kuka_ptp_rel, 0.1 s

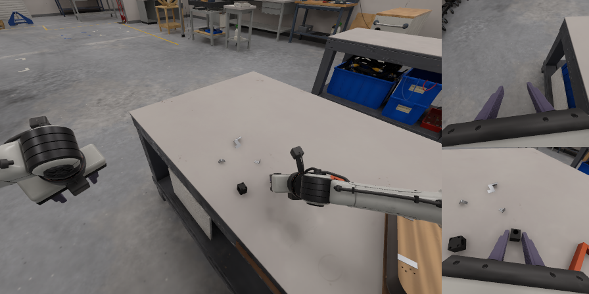R joints 70 42 -100 100 22 -54 83, 606 -187 21, 71 4 -71, 6 -100 0, 35. L joints 65 63 -70 125 46 -107 107, 451 378 147, 34 46 -82, 80 -60 0, 64. Torso joints 335. Base. Camera 154 3 553, 76 2 -66, 3 -100 0

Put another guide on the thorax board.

R: PTP_REL {A1 0.02, A2 -0.03, A3 0.01, A4 -0.13, A5 0.06, A6 0.09, A7 -0.07}
